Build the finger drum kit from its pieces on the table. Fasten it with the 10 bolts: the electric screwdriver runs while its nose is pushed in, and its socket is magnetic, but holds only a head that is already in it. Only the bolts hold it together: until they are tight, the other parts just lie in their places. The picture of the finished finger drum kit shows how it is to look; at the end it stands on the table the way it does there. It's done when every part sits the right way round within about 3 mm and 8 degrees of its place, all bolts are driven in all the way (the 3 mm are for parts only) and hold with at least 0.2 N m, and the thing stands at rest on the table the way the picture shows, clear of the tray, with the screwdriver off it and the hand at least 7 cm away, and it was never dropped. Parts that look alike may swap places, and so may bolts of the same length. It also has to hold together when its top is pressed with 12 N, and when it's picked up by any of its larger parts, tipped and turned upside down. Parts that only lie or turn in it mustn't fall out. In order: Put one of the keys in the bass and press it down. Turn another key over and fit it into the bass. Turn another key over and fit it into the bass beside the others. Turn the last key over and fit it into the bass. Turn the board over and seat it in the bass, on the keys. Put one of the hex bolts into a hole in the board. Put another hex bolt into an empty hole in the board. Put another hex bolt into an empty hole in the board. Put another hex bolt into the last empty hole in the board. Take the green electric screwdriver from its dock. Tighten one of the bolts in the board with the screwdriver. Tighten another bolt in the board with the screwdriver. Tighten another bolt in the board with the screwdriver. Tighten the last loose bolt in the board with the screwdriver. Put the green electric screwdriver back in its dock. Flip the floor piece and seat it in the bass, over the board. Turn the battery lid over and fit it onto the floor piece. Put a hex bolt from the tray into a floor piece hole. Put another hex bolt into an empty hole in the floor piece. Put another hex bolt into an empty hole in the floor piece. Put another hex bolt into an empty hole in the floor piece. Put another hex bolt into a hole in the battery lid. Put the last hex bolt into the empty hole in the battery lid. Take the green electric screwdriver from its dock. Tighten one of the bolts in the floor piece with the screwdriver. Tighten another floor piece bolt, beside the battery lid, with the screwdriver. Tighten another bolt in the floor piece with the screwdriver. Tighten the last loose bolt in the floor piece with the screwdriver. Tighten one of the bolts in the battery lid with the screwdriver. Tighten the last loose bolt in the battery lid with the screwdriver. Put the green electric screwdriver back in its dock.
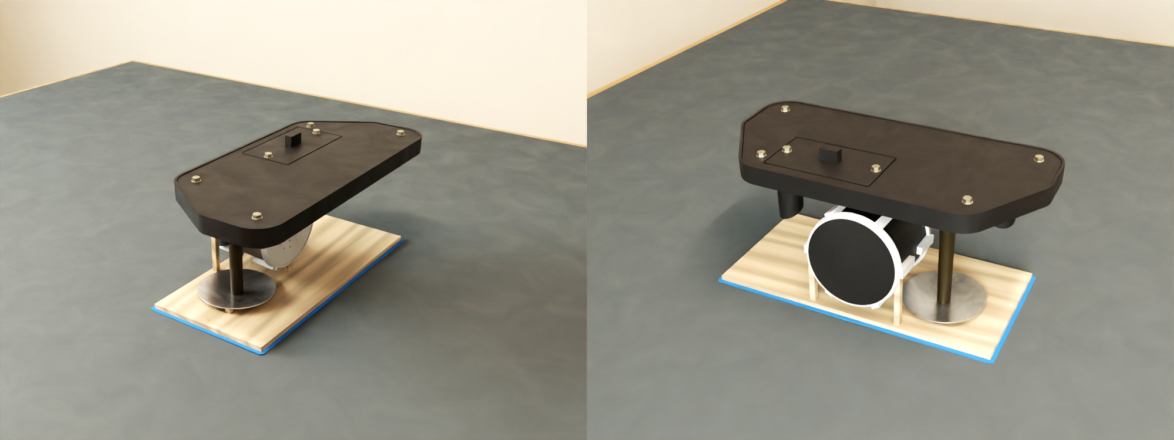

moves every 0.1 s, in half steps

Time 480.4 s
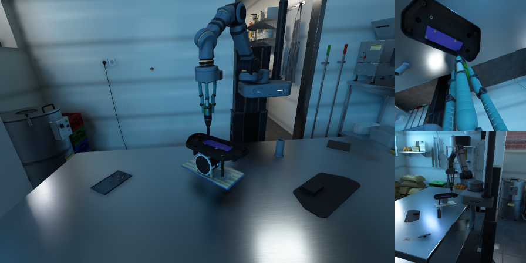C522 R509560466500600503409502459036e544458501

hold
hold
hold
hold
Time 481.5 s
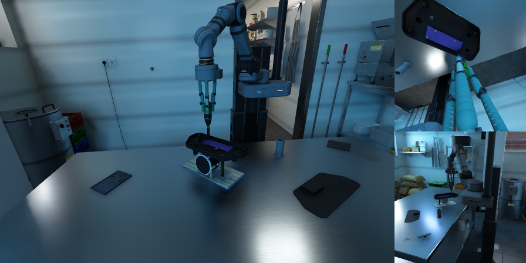C522 R509557466501600504409503459036e545458502

R501458496
R497468476
R494484456
R494500450
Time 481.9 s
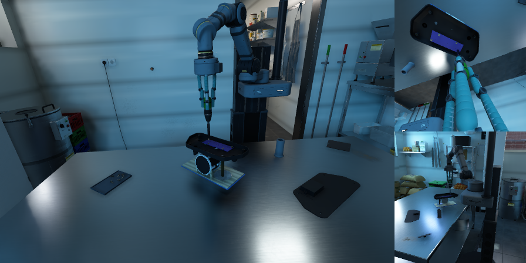C522 R508552459502600504409503459036e544459500

R494510456
R497516472
R500518488
R499512496
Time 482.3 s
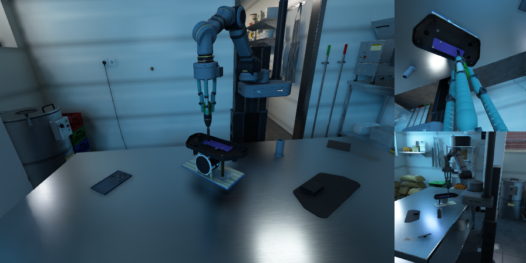C522 R508556454501600504409503459036e543463494

hold
hold
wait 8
R500500502
R498504502
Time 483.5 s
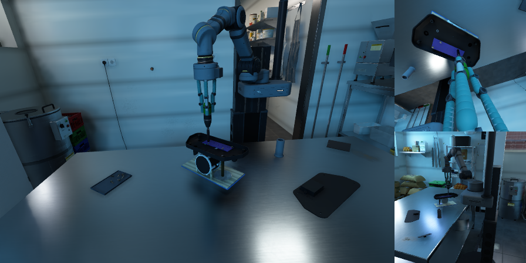C522 R508556454501600504409503459036e542463494

R498506502
R500508502
R502508502
R502506500
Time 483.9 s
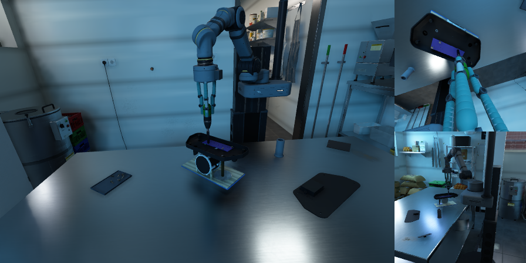C522 R507558455501600504409503459036e542463494

R500498500
hold
R500498500
hold
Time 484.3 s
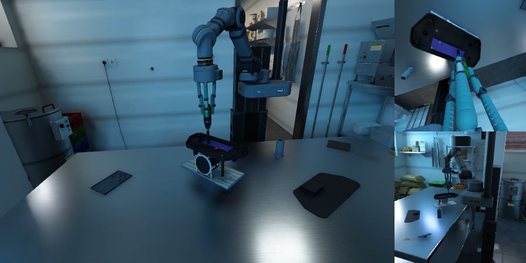C522 R507558455501600504409503459036e542463494

hold
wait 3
R500502498
R500506498
R502510498
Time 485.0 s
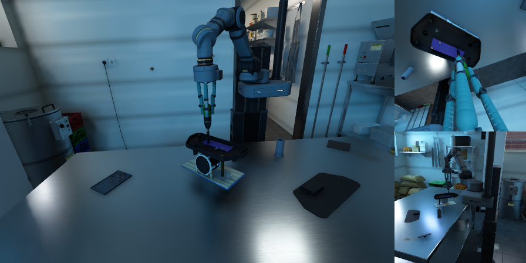C522 R507558454501600504409503459036e542464494

hold
hold
R498506500
R501508504
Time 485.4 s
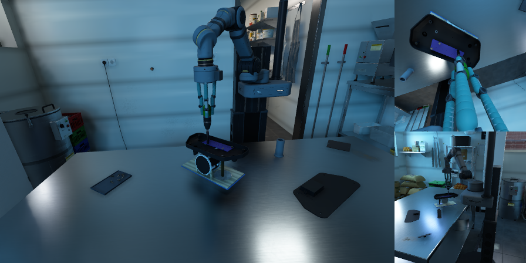C522 R507559455501600504409502459036e542464494

hold
R501508504
hold
R498508498
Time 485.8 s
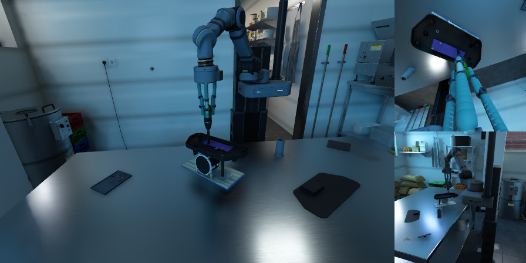C522 R507559454501600503409502459036e542464494

hold
R504510497
R498510502
hold
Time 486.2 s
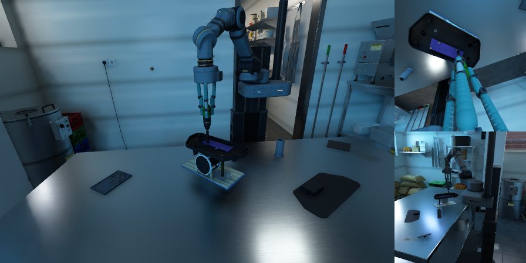C522 R508559455501600505409503460036e542464493

hold
hold
hold
hold
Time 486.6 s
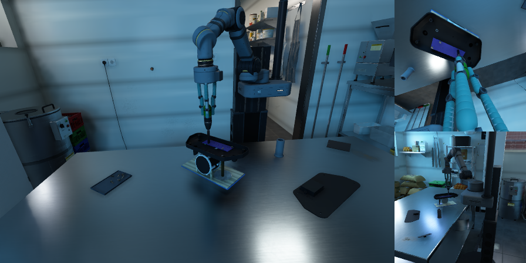C522 R508559454502600503409503459036e542464494

hold
hold
R503508495500500498500
R496510501
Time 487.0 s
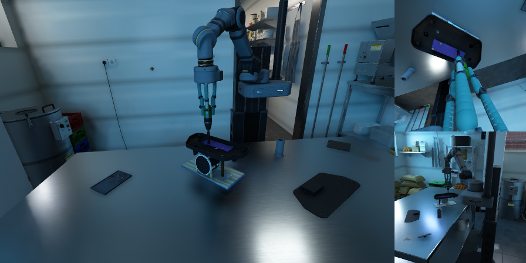C522 R507559454500600503409502459036e542464494

hold
hold
R496506501
R501492506
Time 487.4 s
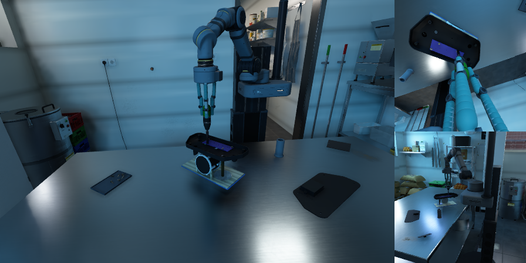C522 R507559455500600504408502460036e542464494

R504478497
R498472498
R500468500
R500490502
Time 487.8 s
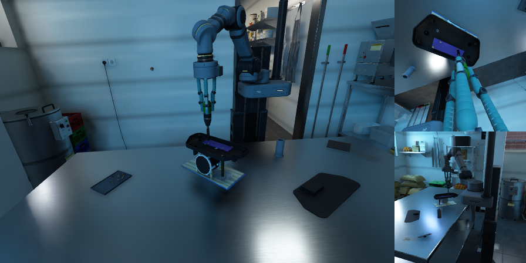C522 R508554454501600504409503459036e543463495

R500514502
R500518500
hold
hold
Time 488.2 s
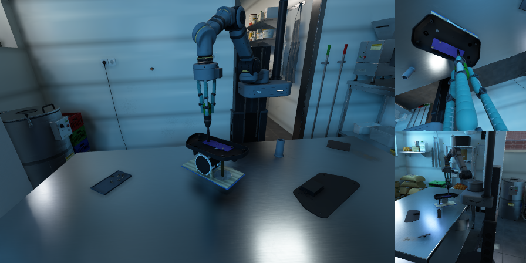C522 R508556454501600504409503460036e542463494

hold
hold
hold
hold
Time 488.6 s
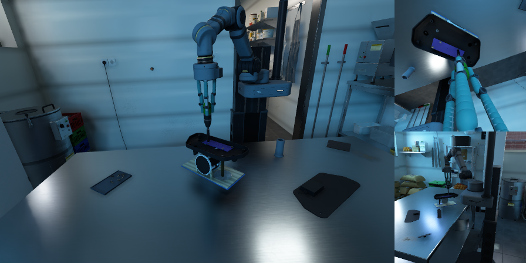C522 R508556454501600504409503460036e542463494

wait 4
R500500500
R500504502
R500506502
R500506500
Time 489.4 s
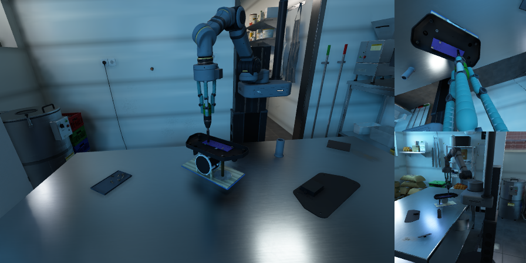C522 R507557454501600504409503460036e542463494

R500508500
R500508500
R500498500
hold
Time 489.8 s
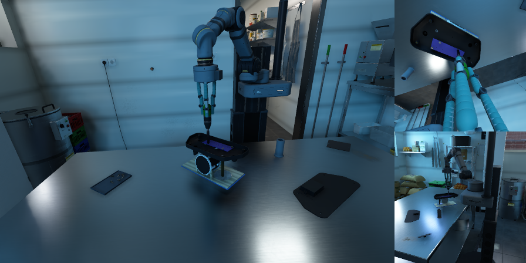C522 R508558454501600504409503460036e542464494

hold
hold
hold
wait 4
R502500500
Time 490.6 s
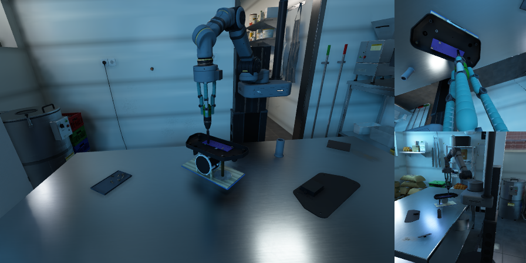C522 R507558454501600504409503460036e542464494

R504500499
R506500499
R504500501
R503500504
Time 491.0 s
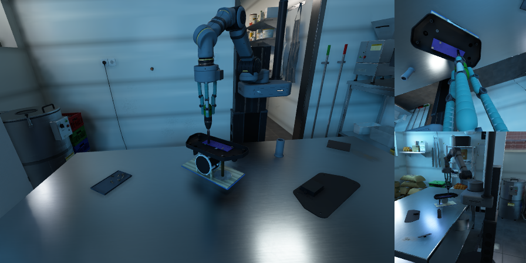C522 R508558454501600504409502459036e543463494

R499500506
R497502507500500500500
R494500503
R494500499
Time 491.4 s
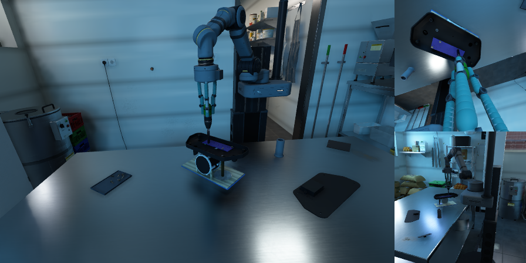C522 R508558455501600504409502459036e542463495

R495502495
R497500493
R501500494
R505500495
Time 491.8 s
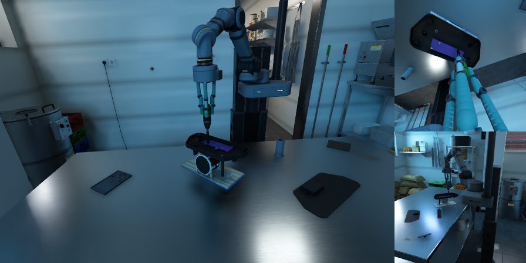C522 R507558454501600504409503460036e542464494

R507500497
R508500500
R505500505
R502500508
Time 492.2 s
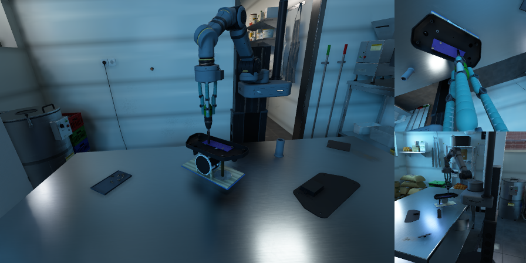C522 R509558454500600504409502459036e543463494

R497500507
R494500503
hold
R496502499
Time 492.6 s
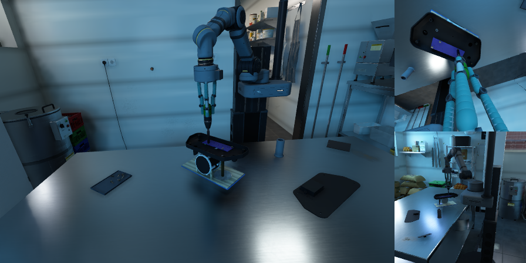C522 R508558455501600504409503459036e542463494

R497500496
R499500496
hold
hold
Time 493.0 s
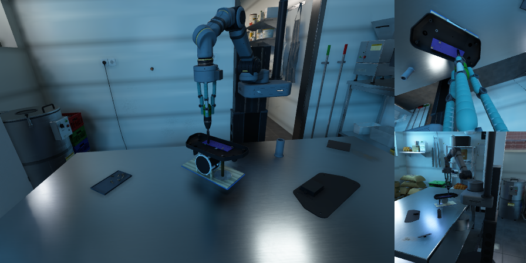C522 R508558454501600504409503460036e542464494

hold
hold
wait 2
R500504500
R500506500
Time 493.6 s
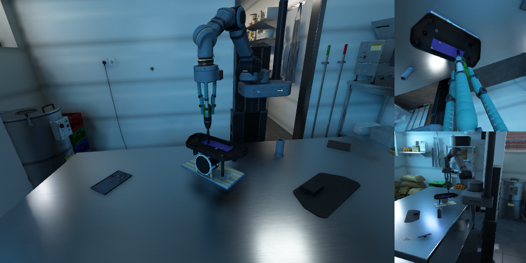C522 R508558454501600504409502459036e542464494

R500506500
R500506500
R500508500
hold
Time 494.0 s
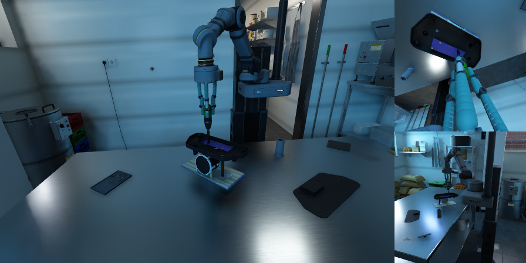C522 R508559454501600503409502459036e542464494

hold
R502508502
hold
R501508504
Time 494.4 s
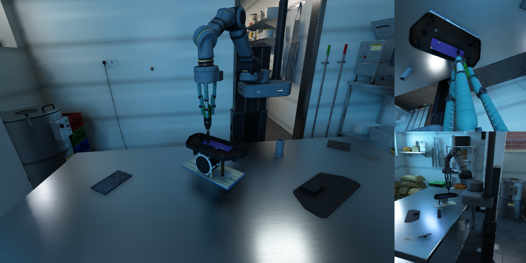C522 R508559455501600505409503459036e542464494

hold
R494508501
hold
R504508497
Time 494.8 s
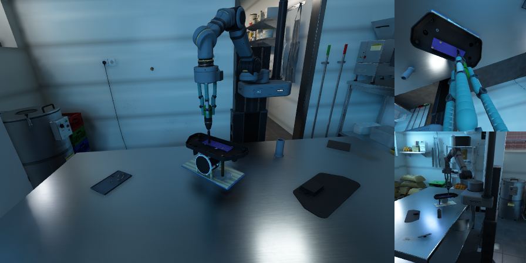C522 R508559454501600503409503459036e542464493

hold
hold
hold
R496510499
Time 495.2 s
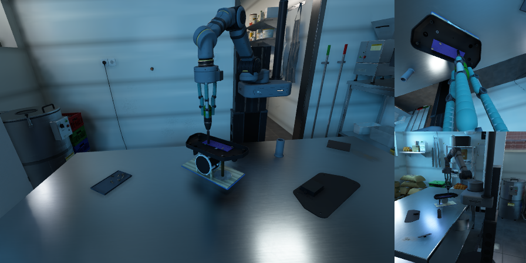C522 R507559454500600503409501459036e542463494

hold
hold
hold
hold
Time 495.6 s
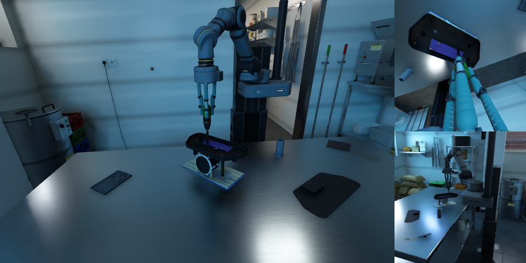C522 R507559455500600505408502460036e542463494

hold
hold
R497506505
R504490501
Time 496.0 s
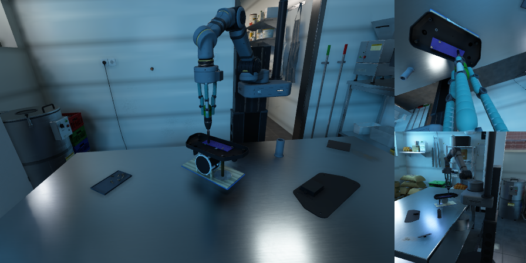C522 R508559455501600504409503459036e542464493

R499476496
R498468500
R500468500
R498492500
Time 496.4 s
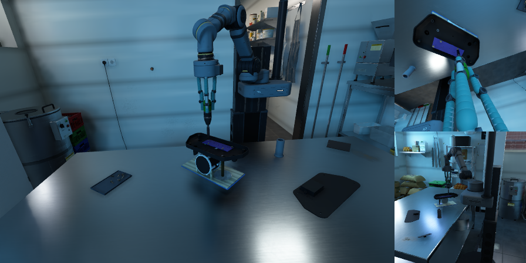C522 R508553454501600504409502459036e543462495

R500516500
R500516500
R500504500
hold
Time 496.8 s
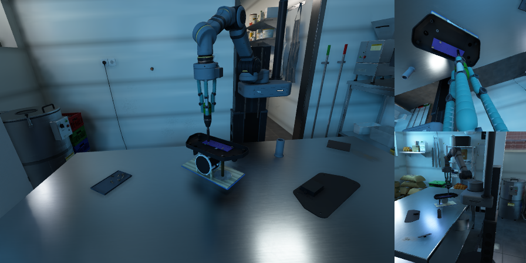C522 R508556454501600504409503460036e543463494

hold
hold
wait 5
R500500500
R500504500
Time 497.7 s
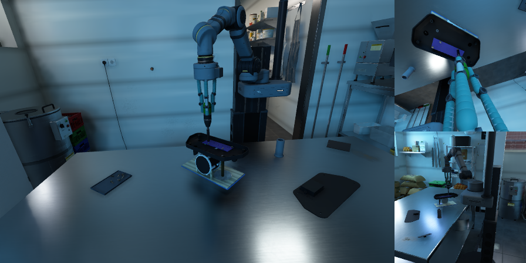C522 R508556454501600504409502459036e543463494

R500506500
R500508502
R500508502
R500506500
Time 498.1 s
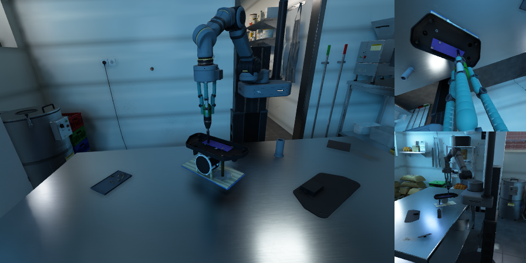C522 R508558454501600504409502459036e542463494

R500506500
R500498500
hold
hold
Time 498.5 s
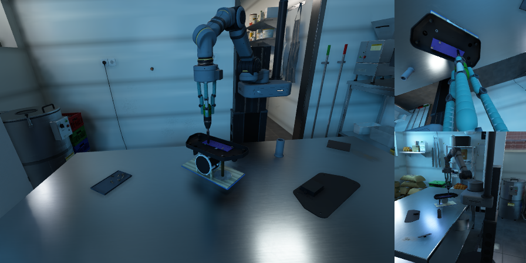C522 R507558454501600504409502459036e542463494

hold
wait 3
R502498500
R502500498
R504500497
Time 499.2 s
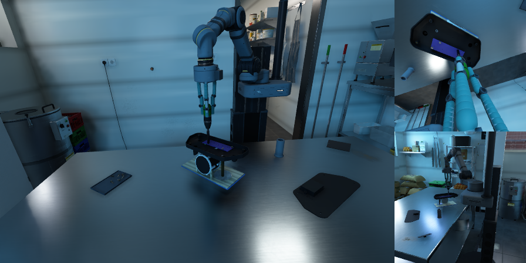C522 R508558454501600504409502460036e542464494

R504502499
hold
R503502504
R501500506
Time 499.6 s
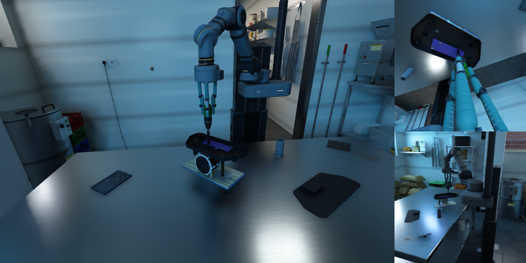C522 R508558454500600504409502459036e543463494

R499500506
R494500503
R492502500
R495500495
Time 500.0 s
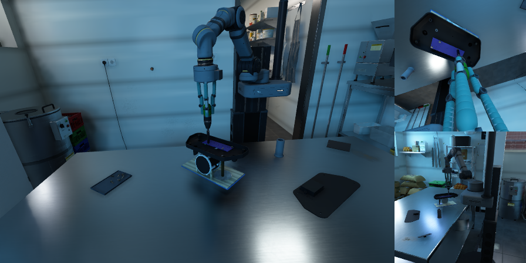C522 R507558455501600504409503460036e542463494

R497500493
R500500492
R505500495
R508500498
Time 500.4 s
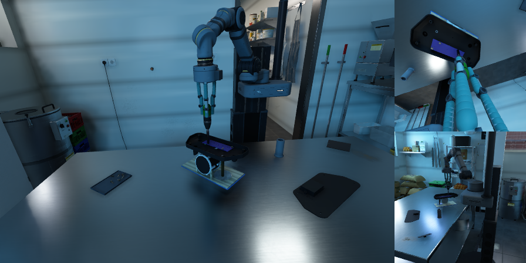C522 R507558454501600504409502459036e542464493

R507500503
R505500505
R501500506
R497500505
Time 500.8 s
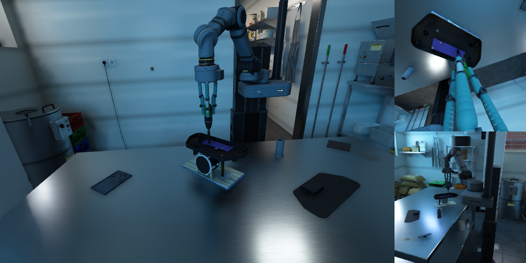C522 R508558454501600504409502459036e543463494

R495500505
R496500501
R496500499
R497500496
